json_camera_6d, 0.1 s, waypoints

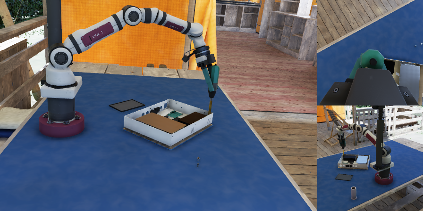R 229 -76 1337, 32 94 7, -55 25 -80, 34. Camera 557, 8 -93 -35
{"arm": {"position": [0.229, -0.076, 1.337], "rotation": [0.773, -0.216, -0.597, -0.548, 0.248, -0.799], "gripper": 0.034}}

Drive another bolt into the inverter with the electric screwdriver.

{"arm": {"position": [0.228, -0.060, 1.343], "rotation": [0.773, -0.215, -0.597, -0.548, 0.248, -0.799], "gripper": 0.000}}
